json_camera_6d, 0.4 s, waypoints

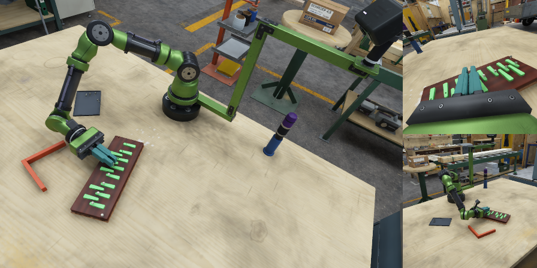R -287 84 719, 81 58 -7, -48 60 -63, 6. Camera 1460, 18 -64 -74
{"arm": {"position": [-0.287, 0.084, 0.719], "rotation": [0.323, -0.550, -0.770, -0.482, 0.605, -0.634], "gripper": 0.006}}

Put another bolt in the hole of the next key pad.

{"arm": {"position": [-0.287, 0.086, 0.722], "rotation": [0.323, -0.550, -0.770, -0.483, 0.604, -0.634], "gripper": 0.000}}
